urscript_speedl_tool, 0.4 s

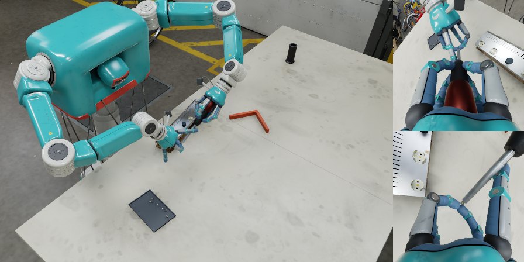R -56 1011 955, 54 79 29, 46 0 -89, 0, tips 0 -6 109, 83 0 119, 0 6 109, -83 0 119. L 20 923 1017, -58 64 -50, -73 -14 67, 22, tips 0 19 121, 18 0 121, 0 -17 121, -18 0 121. Base. Camera 1091, 0 70 71, 100 0 0

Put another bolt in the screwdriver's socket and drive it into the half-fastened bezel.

speedl(in_tool([0.000, 0.000, 0.000, 0.00, 0.00, 0.00]), a=5) # right
rq_move(255) # right
set_thumb([0.000, 0.000, 0.000]) # right
set_index([0.000, 0.000, 0.000]) # right
set_middle([0.000, 0.000, 0.000]) # right
set_ring([0.000, 0.000, 0.000]) # right
speedl(in_tool([-0.001, 0.001, 0.021, 0.00, 0.00, 0.00]), a=5) # left
rq_move(240) # left
set_thumb([0.000, 0.000, 0.000]) # left
set_index([0.000, 0.000, 0.000]) # left
set_middle([0.000, 0.000, 0.000]) # left
set_ring([0.000, 0.000, 0.000]) # left
set_base([0.000, 0.000, 0.000])
